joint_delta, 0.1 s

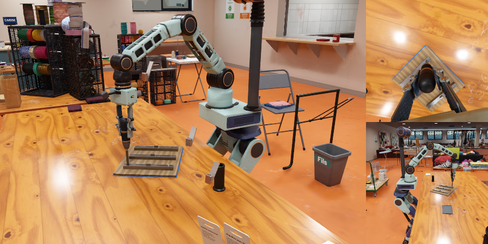R joints -17 37 1 80 -1 63 -12, 579 171 176, 1 -1 -100, 50 -87 1, 35. Torso joints 304. Base. Camera 881 1400 620, -39 -86 -31, -91 42 -2

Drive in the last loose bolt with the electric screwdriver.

R500504500502500496500490 B500500500
